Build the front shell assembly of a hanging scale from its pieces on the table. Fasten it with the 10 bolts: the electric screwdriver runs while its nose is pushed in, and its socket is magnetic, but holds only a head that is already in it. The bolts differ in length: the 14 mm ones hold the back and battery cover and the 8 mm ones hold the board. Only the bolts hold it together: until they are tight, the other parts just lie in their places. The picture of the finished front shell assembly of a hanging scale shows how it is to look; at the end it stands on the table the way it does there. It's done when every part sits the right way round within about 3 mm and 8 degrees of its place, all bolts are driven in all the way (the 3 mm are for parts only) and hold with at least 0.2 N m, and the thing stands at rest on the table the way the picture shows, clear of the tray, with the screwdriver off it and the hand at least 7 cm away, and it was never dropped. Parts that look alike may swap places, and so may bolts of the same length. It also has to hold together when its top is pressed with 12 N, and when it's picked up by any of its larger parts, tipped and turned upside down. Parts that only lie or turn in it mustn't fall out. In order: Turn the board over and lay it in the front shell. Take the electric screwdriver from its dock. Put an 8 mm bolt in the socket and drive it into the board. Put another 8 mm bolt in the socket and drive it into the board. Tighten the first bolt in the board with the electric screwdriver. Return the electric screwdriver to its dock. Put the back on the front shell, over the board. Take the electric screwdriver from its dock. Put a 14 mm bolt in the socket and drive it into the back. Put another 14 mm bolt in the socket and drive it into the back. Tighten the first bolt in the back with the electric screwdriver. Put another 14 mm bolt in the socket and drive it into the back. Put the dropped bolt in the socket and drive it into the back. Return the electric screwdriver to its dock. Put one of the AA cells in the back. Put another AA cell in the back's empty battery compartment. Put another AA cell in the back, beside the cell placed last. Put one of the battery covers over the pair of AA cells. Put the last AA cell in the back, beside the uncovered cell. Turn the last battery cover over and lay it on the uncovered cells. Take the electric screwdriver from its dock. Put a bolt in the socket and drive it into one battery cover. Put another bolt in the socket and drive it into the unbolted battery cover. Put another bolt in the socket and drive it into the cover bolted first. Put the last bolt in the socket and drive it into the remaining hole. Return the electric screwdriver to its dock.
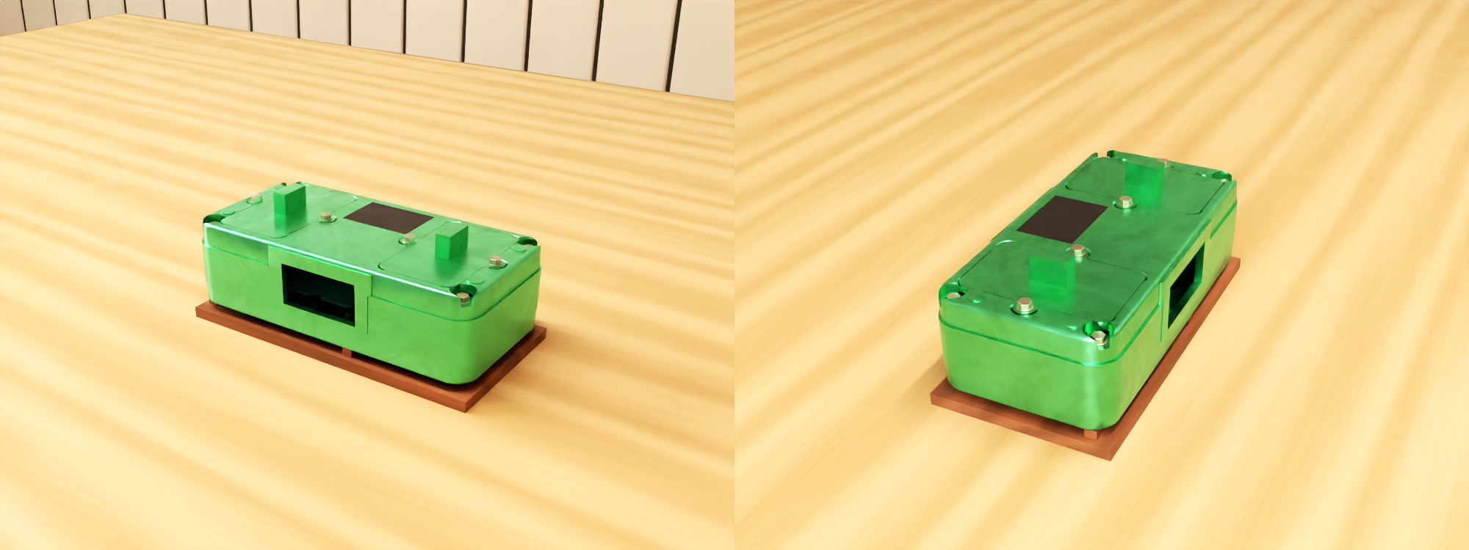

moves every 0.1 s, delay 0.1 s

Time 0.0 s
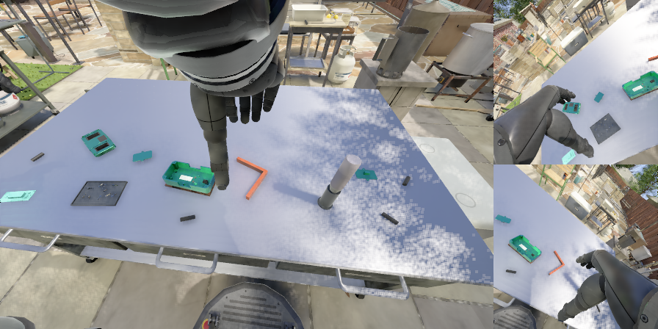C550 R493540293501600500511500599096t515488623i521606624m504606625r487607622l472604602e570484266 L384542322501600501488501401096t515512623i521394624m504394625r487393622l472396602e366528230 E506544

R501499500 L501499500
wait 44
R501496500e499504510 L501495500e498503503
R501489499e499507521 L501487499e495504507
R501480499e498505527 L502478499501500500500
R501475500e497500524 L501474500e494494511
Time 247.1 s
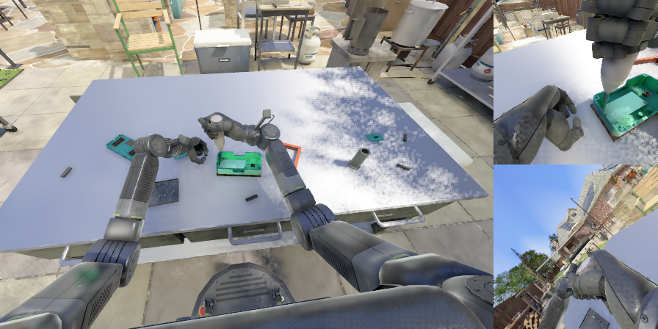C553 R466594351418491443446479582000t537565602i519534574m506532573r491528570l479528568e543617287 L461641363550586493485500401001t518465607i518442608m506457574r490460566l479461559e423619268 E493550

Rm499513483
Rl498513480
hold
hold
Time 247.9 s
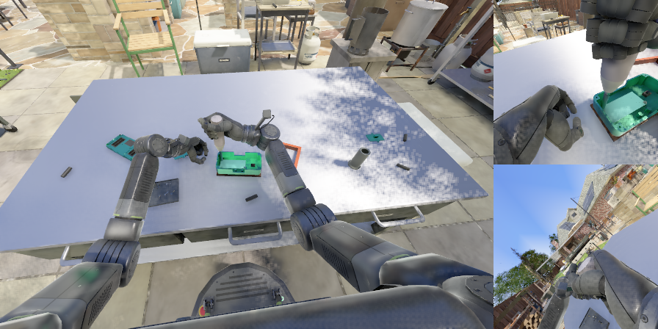C553 R466594351418491443446479581000t537565602i519534573m505532573r492528570l479528567e543617287 L461641363550586493485500401001t518465607i518442608m506457574r490460566l479461559e423619268 E493550

hold
Rt497506496r498513481
hold
hold
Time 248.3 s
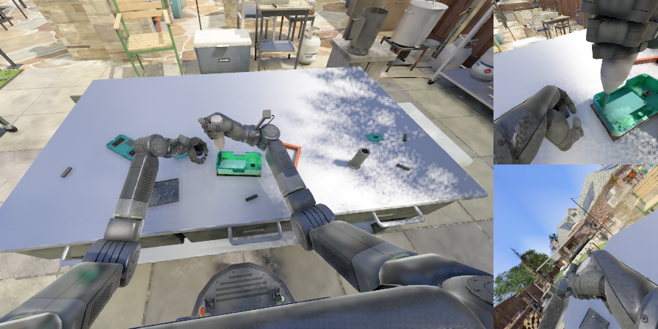C553 R466594351418491443446479581000t537565602i519534573m505532573r492528570l479528567e543617287 L461641363550586493485500401001t518465607i518442608m506457574r490460566l479461559e423619268 E493550

Re488502494
Rm500513483
R500503499l497513480
R500500499500500500500t497507496e503500500
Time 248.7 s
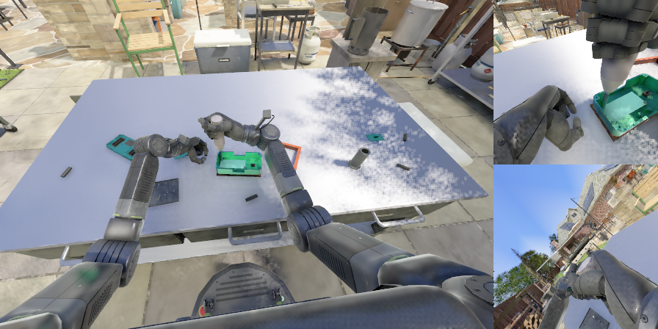C553 R466594351418491443446479582000t537565602i519534573m505532573r491528570l479528567e541617286 L461641363550586493485500401001t518465607i518442608m506457574r490460566l479461559e423619268 E493550

R502498499500500501500
R505498499500500503500l498513480e507501500
R511499499500500506500e509502499
R517498498500500510500e510503498
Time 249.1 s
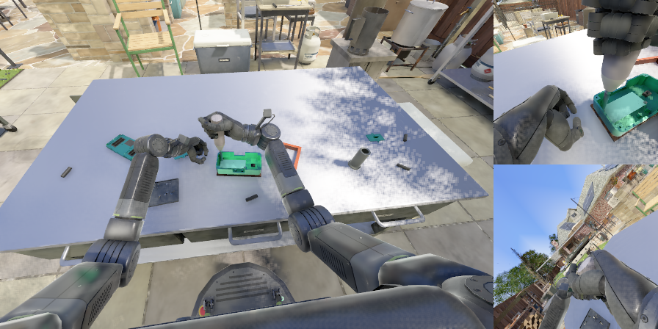C553 R466593351418490443446478582000t537565602i519534573m506532573r491528570l479528567e542617286 L461641363550586493485500401001t518465607i518442608m506457574r490460566l479461559e423618268 E493550

R522498498500500513500e510504496
R525499498500500515500e509504497
R526500498500500515500
R526502499500500515500e502502497
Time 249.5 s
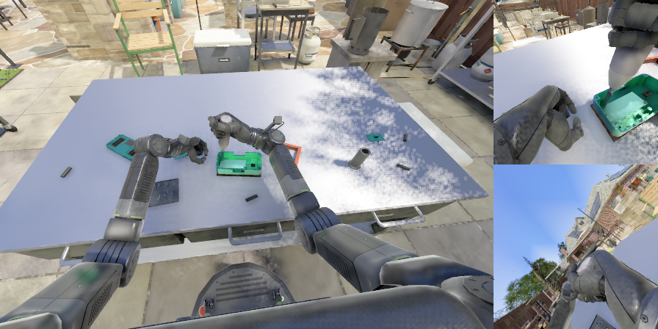C553 R474592350421478443450470581000t537565602i519534573m506532573r491528570l479528567e546618285 L461641363550586493485500401001t518465607i518442608m506457574r490460566l479461559e423619267 E493550

R523502499500500513500
R516502499500500509500
R509501499500500506500
hold
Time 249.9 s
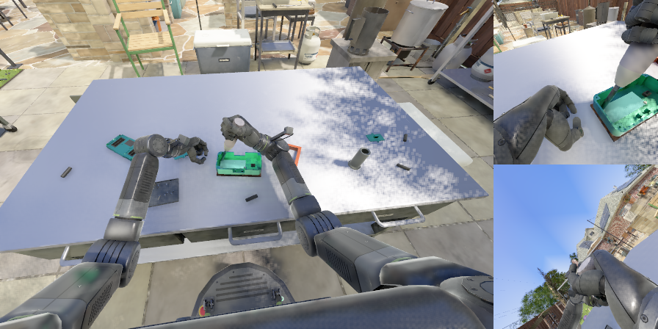C553 R483592350425464444457461581000t537565602i519534573m506532573r491528570l479528567e546619283 L461641363550586493485500401001t518465607i518442608m506457574r490460566l479461559e423619267 E493550

R501500499
Rl499513480
hold
hold
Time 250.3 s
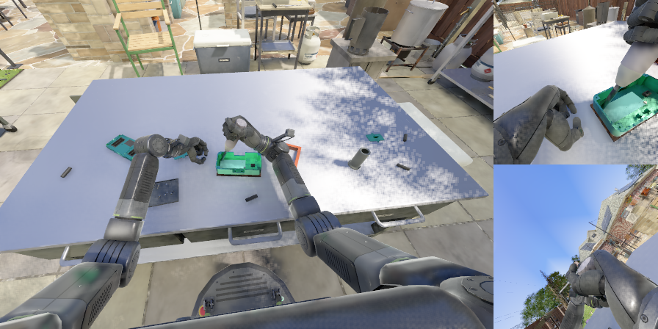C553 R484593350426463444458460582000t537565602i519534573m506532573r491528570l479528567e546619283 L461641363550586493485500401001t518465607i518442608m506457574r490460566l479461559e423619267 E493550

Rl498513480
hold
R500499500
R500498500
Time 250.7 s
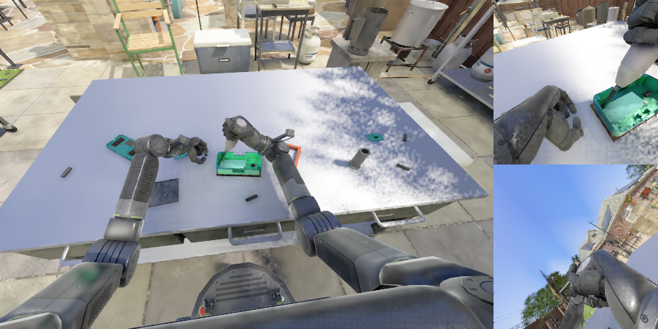C553 R484593350426463444458460581000t537565602i519534573m506532573r491528570l479528567e546619283 L461641363550586493485500401001t518465607i518442608m506457574r490460566l479461559e423619267 E493550

Ri502508479
R501498499
hold
R501497499
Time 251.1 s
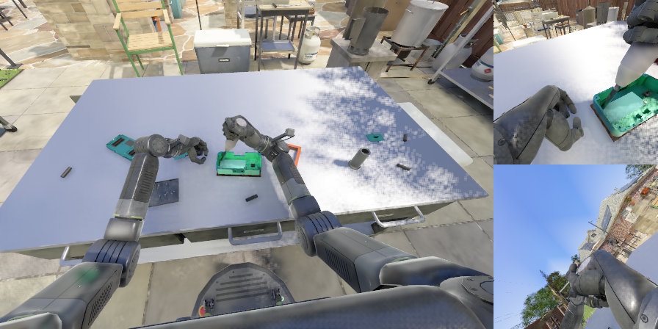C553 R484593350426463444458460582000t537565602i519534573m506532573r491528570l479528567e546619283 L461641363550586493485500401001t518465607i518442608m506457574r490460566l479461559e423619267 E493550

R501496499
hold
R501495498
hold
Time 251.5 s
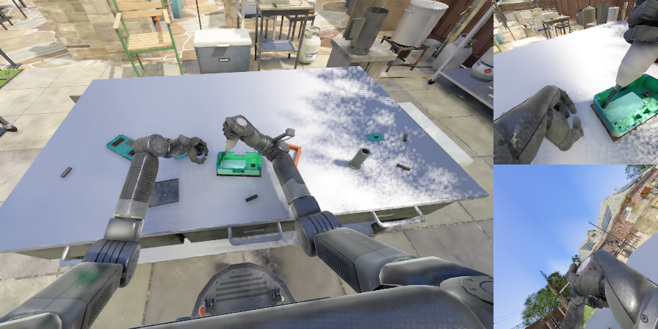C553 R484592350426462444458460582000t537565602i519534573m505532573r491528570l479528567e546619283 L461641363550586493485500401001t518465607i518442608m506457574r490460566l479461559e423619267 E493550

R500496499t497508496
R500497499
R500496499
hold
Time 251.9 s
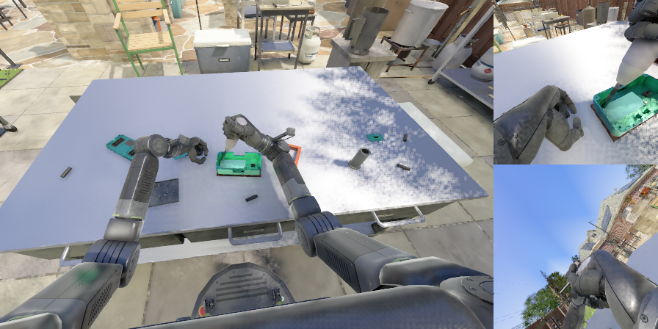C553 R484591350426462444458461582000t537565602i519534573m505532573r491528570l479528567e546619283 L461641363550586493485500401001t518465607i518442608m506457574r490460566l479461559e423619267 E493550

R501497499
R501497499l498513480
hold
Rt497508494
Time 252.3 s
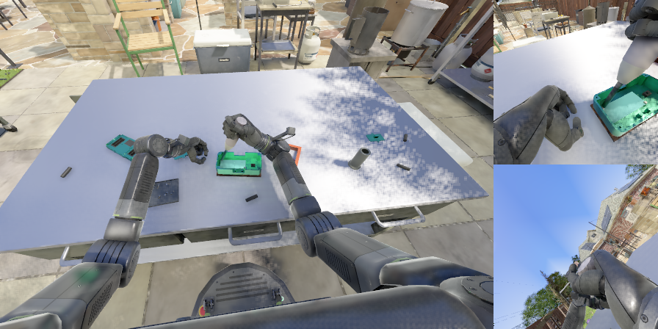C553 R484591350426462444458461582000t537565603i519534573m505532573r491528570l479528567e546619283 L461641363550586493485500401001t518465607i518442608m506457574r490460566l479461559e423619267 E493550

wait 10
Ri501508479
hold
hold
hold
hold
Ri502508479
hold
hold
hold
hold
R502495498 L500496499
R504490498t498508496 L500491499
R508482497501500499500r499513482 L501482499
R511474497501500497500 L502474499501500500500
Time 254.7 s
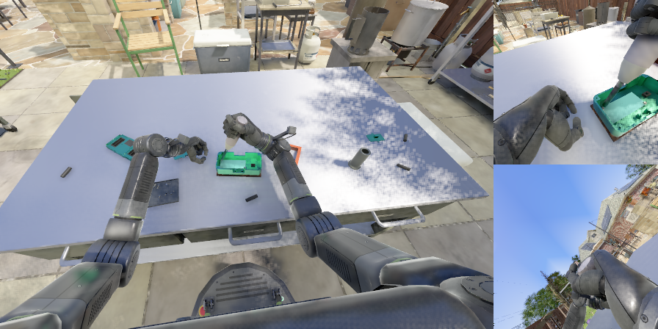C553 R485589350426462444458460582000t537565601i519534573m505532573r491528570l479528567e547620283 L461640363550586493485500401001t518465607i518442608m506457574r490460566l479461559e423618267 E493550

R510475494500502491500e531503498 L506471499505501502500
R504485489499505482500e549503496 L513475498511503505500
R500496486498507477500 L521482496515505507500
R499499486498508477500e549496495 L526488496518506508500
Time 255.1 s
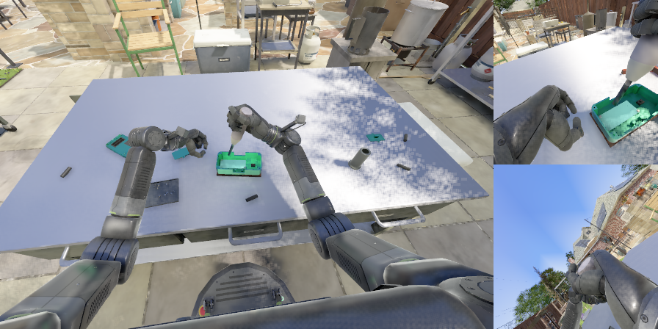C553 R488582348421472446455467583000t537565602i519534573m505532573r492528570l479528567e558621281 L464630363547588498483507402001t518465607i518442608m506457574r490460566l479461559e422618268 E493550

R499506489498506481500 L524492497518506507500e497504490
R498517494499504489500 L520495497516505506500e492502492
R498522498500501495500t497508494 L514496497512504505500
R498519499 L510498498508503503500
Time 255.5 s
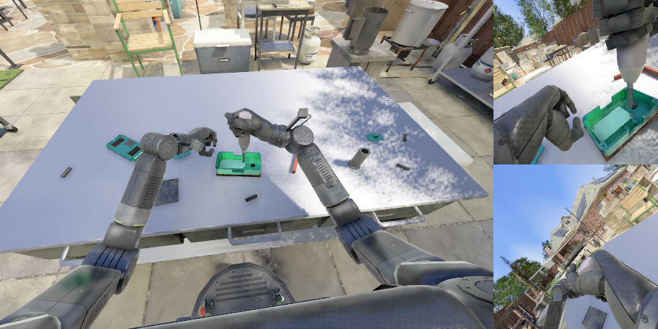C553 R486584344412490453455480587000t537565602i519534573m505532573r492528570l479528567e572620280 L471627363539591514475525407001t518465607i518442608m506457574r490460566l479461559e421620265 E493550

R500509499 L505498499
hold
R501499499t497508496
Rr498513481
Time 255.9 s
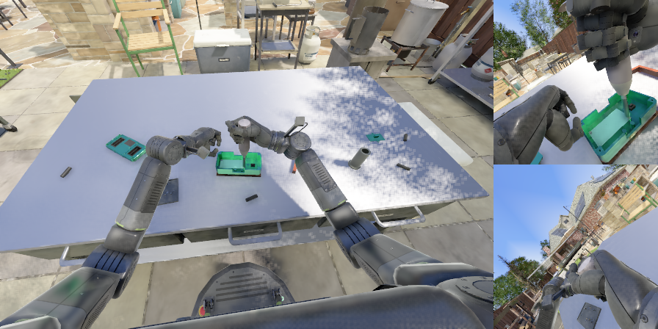C553 R486591344412492453455481588000t537566601i519534573m505532573r492528570l479528567e571621278 L475626362536591522471533410001t518465607i518442608m506457574r490460566l479461559e422620264 E493550

hold
hold
hold
hold
hold
Rt496508495
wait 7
Rt497508495
hold
Rm500513482
hold
Rr499513481
hold
hold
R500500499l498513479
R501500499
R501500498
R500500498
